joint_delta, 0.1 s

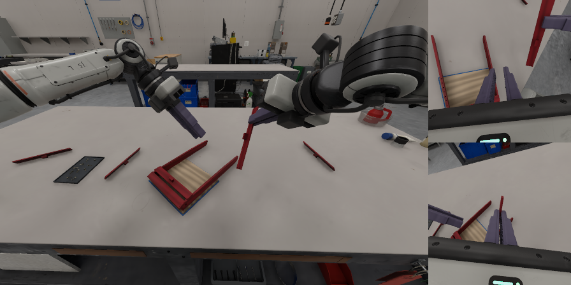R joints 116 48 -91 122 -109 66 91, 534 -100 254, 73 30 -61, 4 -91 -40, 4. L joints 106 33 -92 70 -48 79 1, 541 66 202, -5 -61 -79, -60 -62 51, 20. Torso joints 210. Base. Camera 158 3 436, 82 3 -57, 4 -100 0

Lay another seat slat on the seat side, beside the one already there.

R413476497514348444694496 L463483537482506479383500 B500500500
